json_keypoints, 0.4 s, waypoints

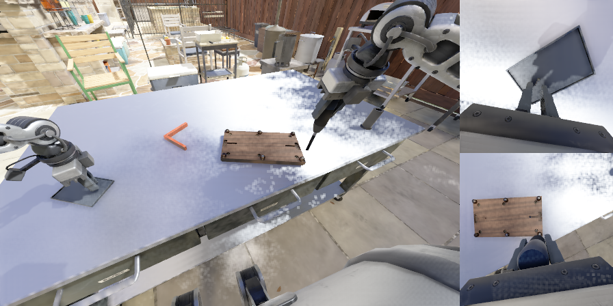R 402 -389 219, 31 -6 -95, -18 -98 0, 34. L 510 308 26, -1 1 -100, 95 31 0, 16. Base. Head -18 45. Camera 118 -25 441, 67 -21 -71, -30 -95 0
{"right": {"points": [364.1, -381.3, 332.5, 406.4, -361.9, 218.6, 396.7, -415.3, 218.9]}, "left": {"points": [511.2, 307.4, 146.4, 527.7, 313.8, 26.3, 493.2, 302.4, 26.5]}, "base": [0.0, 0.0, 0.000], "head": [-0.306, 0.784]}

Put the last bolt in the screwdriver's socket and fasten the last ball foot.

{"right": {"points": [363.6, -380.9, 333.4, 405.0, -366.5, 219.5, 397.1, -409.9, 219.7]}, "left": {"points": [511.1, 306.0, 131.7, 527.6, 312.2, 11.6, 493.0, 301.3, 11.7]}}
